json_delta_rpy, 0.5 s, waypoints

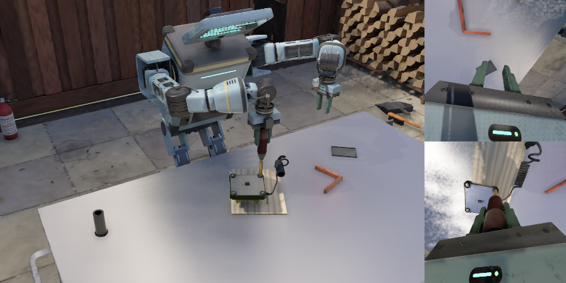R 546 -24 260, -1 0 -100, 8 100 0, 36. L 467 331 272, 0 0 -100, -99 -15 0, 34. Base. Camera 1788 -901 1170, -75 40 -52, 47 88 0

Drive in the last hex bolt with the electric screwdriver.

{"right": {"position": {"x": 0.1, "y": -0.3, "z": -7.0}, "rotation": {"roll": 0.3, "pitch": 0.2, "yaw": 0.0}, "grip": 0.01}, "left": {"position": {"x": 0.3, "y": 0.2, "z": -0.1}}, "base": {"forward": 0.0, "left": -0.2, "turn_left": 0.0}}
